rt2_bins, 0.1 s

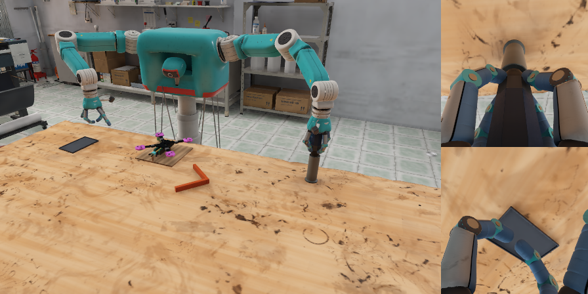R 414 -260 100, 0 0 -100, 98 -17 0, 7, tips 0 -10 111, 97 0 108, 0 10 111, -96 0 109. L 380 727 134, -1 0 -100, 66 -75 0, 27, tips 0 20 121, 20 0 121, 0 -20 122, -20 0 122. Base. Camera 1450 790 635, -83 -34 -44, -38 93 0

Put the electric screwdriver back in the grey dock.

0 128 128 128 128 128 128 240 128 128 128 128 128 128 128 128 128 128 128 128 128 128 128 128 128 128 231 128 131 131 132 129 133 128 123 133 124 129 133 128 128 128
